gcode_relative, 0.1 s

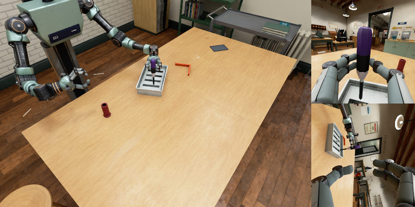R 584 -155 276, 35 94 4, 11 -8 99, 40, tips 0 -29 129, 12 28 131, -12 28 131. L 727 220 187, 64 -77 3, -77 -64 1, 24, tips 0 21 146, 12 -21 146, -12 -21 146. Base. Camera 1371 -516 877, -45 53 -72, 77 64 -1

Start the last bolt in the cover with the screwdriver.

T1 G91 G1 X0.0 Y0.0 Z0.0 A0.0 B0.0 C0.0 S40.6
T2 G91 G1 X-6.4 Y-8.7 Z0.2 A-0.1 B-0.1 C-2.4 S9.3
